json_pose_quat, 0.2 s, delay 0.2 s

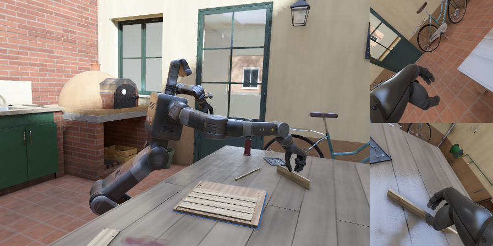R 532 -538 815, 0 0 -100, 100 -4 0, 16, tips 15 33 122, 23 64 124, 6 65 124, -10 40 64, -21 39 58. L 397 252 954, -1 0 -100, -87 -50 1, 39, tips 15 -20 124, 24 -74 126, 6 -74 126, -10 -40 66, -21 -39 60. Base. Camera -321 -1600 1198, 28 95 -14, 96 -28 3
{"right": {"position": [0.532, -0.538, 0.815], "rotation": [0.001, -0.723, -0.691, 0.001], "gripper": 0.016, "thumb": [0.015, 0.033, 0.122], "index": [0.023, 0.064, 0.124], "middle": [0.006, 0.065, 0.124], "ring": [-0.010, 0.040, 0.064], "little": [-0.021, 0.039, 0.058]}, "left": {"position": [0.397, 0.252, 0.954], "rotation": [0.001, 0.865, -0.501, -0.005], "gripper": 0.039, "thumb": [0.015, -0.020, 0.124], "index": [0.024, -0.074, 0.126], "middle": [0.006, -0.074, 0.126], "ring": [-0.010, -0.040, 0.066], "little": [-0.021, -0.039, 0.060]}, "base": [0.000, 0.000, 0.000]}

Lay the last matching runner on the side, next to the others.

{"right": {"position": [0.544, -0.538, 0.798], "rotation": [-0.001, -0.723, -0.691, 0.001], "gripper": 0.000, "thumb": [0.015, 0.028, 0.124], "index": [0.024, 0.065, 0.125], "middle": [0.007, 0.066, 0.125], "ring": [-0.010, 0.040, 0.065], "little": [-0.021, 0.039, 0.059]}, "left": {"thumb": [0.015, -0.019, 0.125], "ring": [-0.010, -0.040, 0.067], "little": [-0.022, -0.040, 0.059]}}
